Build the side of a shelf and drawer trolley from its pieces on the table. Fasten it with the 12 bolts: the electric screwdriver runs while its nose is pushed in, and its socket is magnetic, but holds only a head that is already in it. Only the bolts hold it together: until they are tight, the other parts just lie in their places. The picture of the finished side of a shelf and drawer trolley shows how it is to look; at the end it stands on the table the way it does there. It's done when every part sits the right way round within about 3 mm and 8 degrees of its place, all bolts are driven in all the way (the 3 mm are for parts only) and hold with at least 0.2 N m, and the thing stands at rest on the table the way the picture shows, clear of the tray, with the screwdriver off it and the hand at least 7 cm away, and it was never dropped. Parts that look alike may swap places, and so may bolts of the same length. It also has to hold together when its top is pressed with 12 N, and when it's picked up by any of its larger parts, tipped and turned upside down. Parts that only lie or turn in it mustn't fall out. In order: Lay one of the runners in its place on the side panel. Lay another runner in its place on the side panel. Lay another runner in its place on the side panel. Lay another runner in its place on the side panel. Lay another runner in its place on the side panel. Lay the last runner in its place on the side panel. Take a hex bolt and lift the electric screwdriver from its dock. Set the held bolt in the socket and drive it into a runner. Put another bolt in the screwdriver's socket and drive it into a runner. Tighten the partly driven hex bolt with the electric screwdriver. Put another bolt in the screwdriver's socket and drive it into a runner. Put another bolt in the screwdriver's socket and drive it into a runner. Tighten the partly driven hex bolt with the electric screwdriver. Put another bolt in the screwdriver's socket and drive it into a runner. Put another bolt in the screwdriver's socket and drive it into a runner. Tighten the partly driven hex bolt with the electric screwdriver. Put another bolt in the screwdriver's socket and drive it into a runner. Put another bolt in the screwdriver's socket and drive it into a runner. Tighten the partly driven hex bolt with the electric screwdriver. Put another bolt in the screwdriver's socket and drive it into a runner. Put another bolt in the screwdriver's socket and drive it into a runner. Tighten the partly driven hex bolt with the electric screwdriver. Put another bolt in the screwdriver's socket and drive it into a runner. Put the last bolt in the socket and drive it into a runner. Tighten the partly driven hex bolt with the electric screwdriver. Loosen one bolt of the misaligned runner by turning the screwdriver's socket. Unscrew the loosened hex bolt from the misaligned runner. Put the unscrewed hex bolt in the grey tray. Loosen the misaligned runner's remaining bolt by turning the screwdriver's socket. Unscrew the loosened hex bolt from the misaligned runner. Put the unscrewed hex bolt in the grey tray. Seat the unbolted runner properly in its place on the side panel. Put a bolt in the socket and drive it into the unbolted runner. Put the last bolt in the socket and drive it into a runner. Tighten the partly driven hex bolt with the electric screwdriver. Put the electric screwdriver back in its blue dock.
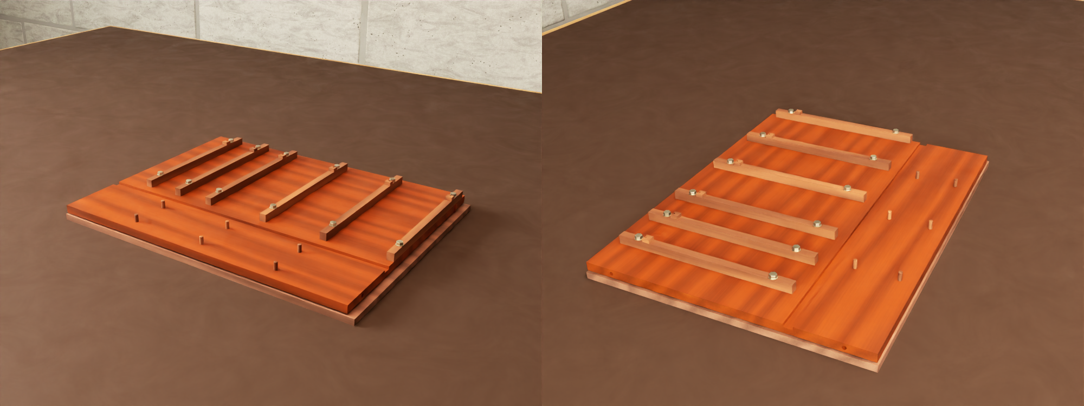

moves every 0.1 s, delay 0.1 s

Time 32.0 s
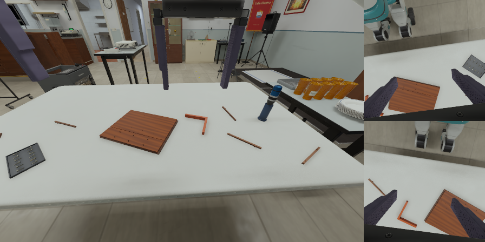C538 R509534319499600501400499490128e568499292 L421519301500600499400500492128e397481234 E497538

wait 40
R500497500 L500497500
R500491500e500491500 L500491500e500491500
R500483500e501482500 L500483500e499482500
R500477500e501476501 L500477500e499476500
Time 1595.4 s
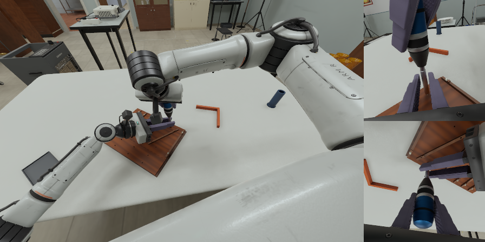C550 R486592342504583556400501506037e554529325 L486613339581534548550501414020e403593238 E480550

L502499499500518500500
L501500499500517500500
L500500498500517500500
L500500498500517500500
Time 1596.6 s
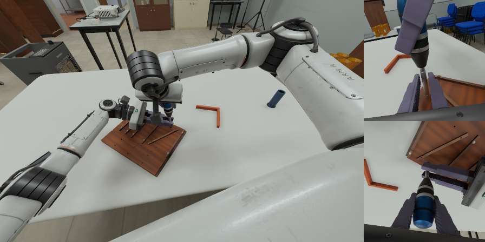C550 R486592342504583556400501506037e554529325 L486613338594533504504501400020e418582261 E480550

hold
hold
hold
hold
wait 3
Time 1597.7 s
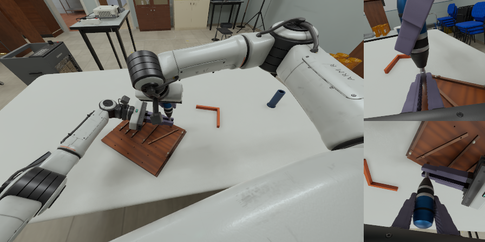C550 R486592342504583556400501506037e554529325 L486613338594533504504501400011e417582261 E480550

hold
hold
hold
hold
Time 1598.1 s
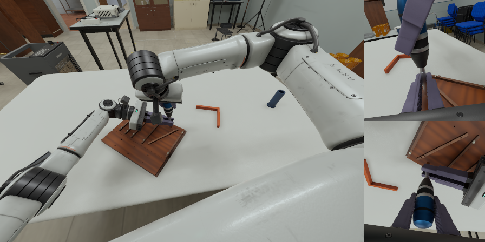C550 R486592342504583556400501506037e554529325 L486613338594533504504501400011e418582261 E480550

hold
hold
hold
hold
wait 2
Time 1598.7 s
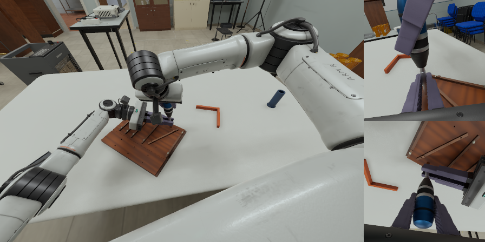C550 R486592342504583556400501506037e554529325 L486613338594533504504501400011e417582261 E480550

hold
hold
hold
hold
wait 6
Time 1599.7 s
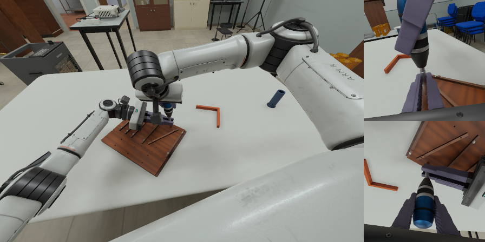C550 R486592342504583556400501506037e554529325 L486613338594533504504501400011e417582261 E480550

hold
hold
hold
hold
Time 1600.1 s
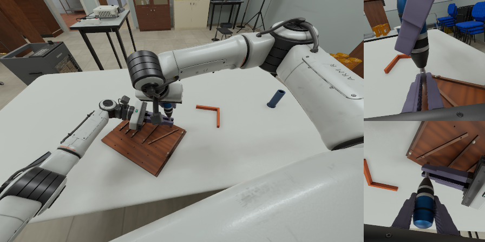C550 R486592342504583556400501506037e554529325 L486613338594533504504501400011e417582261 E480550

hold
hold
hold
hold
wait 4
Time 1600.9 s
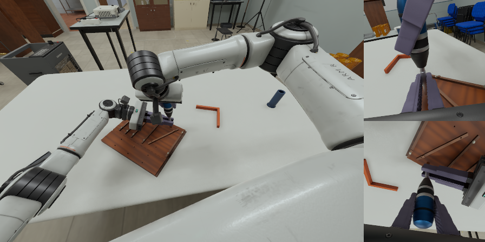C550 R486592342504583556400501506037e554529325 L486613338594533504504501400011e417582261 E480550

hold
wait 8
R499500500500495501500 L500500501499497500500
R498500500500487501500 L500500501499492500500
R497500499500482501500 L500500501500489500500
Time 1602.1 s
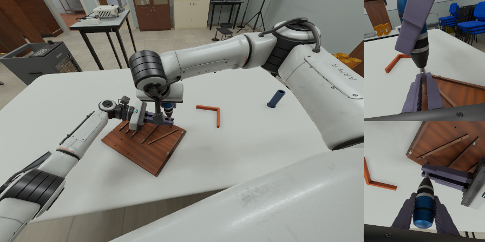C550 R486592342501583556400501500037e555529325 L486613338594534508508501400011e417582260 E480550

R497500499500482500500 L500500501500489500500
R497500499499482500500 L499500501500489499500e485510481
R497500499499481500500 L500500501499489499500
R497500498499482501500 L499501501500489499500
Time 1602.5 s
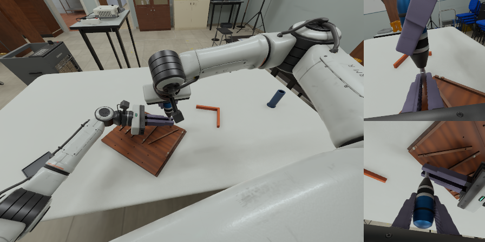C550 R485592342485583554404501472037e565529324 L486613338591534524525501403011e410588251 E480550

R497500498499482500500 L499501501500489499500
R497500498499482500500 L499501501500489499500
R498500498499482501500 L499501501500488500500
R498500497499481501500 L499501501500488500500
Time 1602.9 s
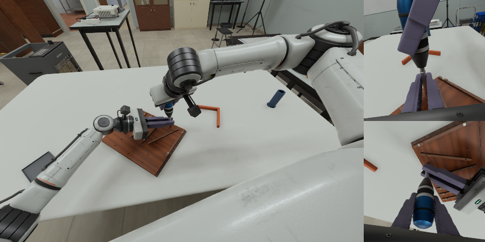C550 R484592342471583548416501446037e574530323 L486613338585534540542502409011e405591243 E480550

R498500497499481500500 L499501501500489499500
R498500497499482500500 L499501501500489499500
R499500497499482500500 L499501501499489500500
R499500497499482500500 L499501501499489500500
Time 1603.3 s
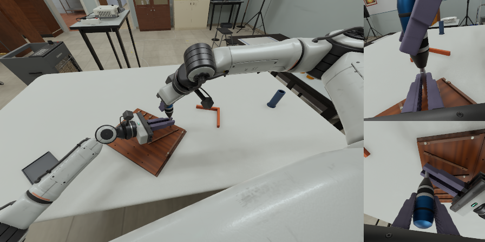C550 R483592342458583537435501424037e583532321 L487613339576534555558502419011e402592238 E480550

R499500497499482500500e512499495 L499501501500489499500
R499500496499482500500 L499501500500490499500
R500500496499482500500 L500501500500490499500e515522485
R500500497499487500500 L499501500500492499500
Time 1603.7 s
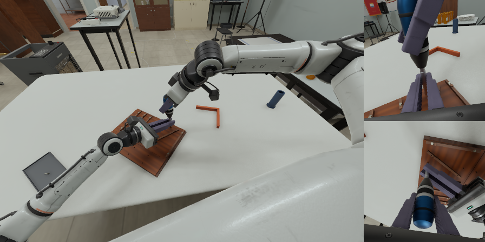C550 R482593341449583524459501409037e589533319 L486613339566534567571502430011e402595233 E480550

hold
R500500499499499499500
hold
hold
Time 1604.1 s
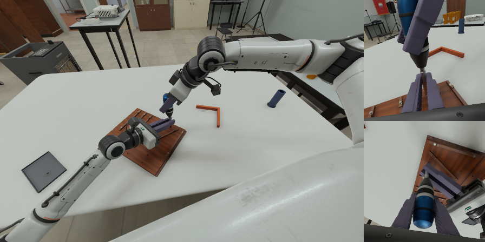C550 R482592341448583520467501406037e591533318 L487612339562533571575502433011e406599230 E480550

hold
hold
hold
hold
hold
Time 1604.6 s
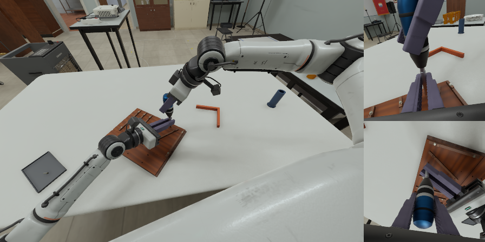C550 R482592341448583520467501406037e590533319 L487612339562533571575502433011e406599230 E480550

hold
hold
hold
hold
